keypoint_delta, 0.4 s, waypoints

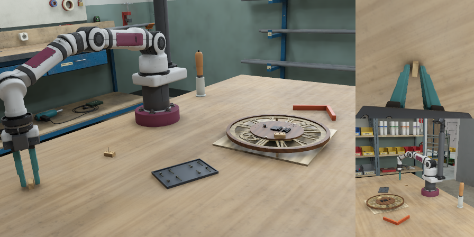R -401 410 806, 0 100 -1, 94 0 34, 21. Camera 428, -2 31 95, 100 6 0

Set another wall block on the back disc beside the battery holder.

R499504501502500498502500498
